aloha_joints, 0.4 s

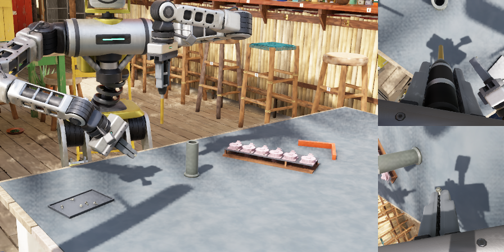R joints 71 41 -93 96 -65 47 21, 416 -29 96, -12 71 -69, 22 -66 -72, 2. L joints 103 32 -83 112 -75 99 -54, 367 83 289, 0 0 -100, 70 -71 0, 30. Torso joints 396. Base. Camera 1734 -404 589, -88 37 -29, 38 92 2
[1.789, 0.552, -1.447, 1.949, -1.309, 1.721, -0.934, 0.27, 1.237, 0.715, -1.616, 1.678, -1.128, 0.822, 0.358, 0.02, 0.396, 0.000, 0.000, 0.000]

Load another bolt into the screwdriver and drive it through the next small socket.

[1.791, 0.552, -1.446, 1.949, -1.308, 1.722, -0.933, 0.00, 1.134, 0.715, -1.514, 1.685, -1.077, 0.811, 0.007, 0.00, 0.396, 0.000, 0.000, 0.000]
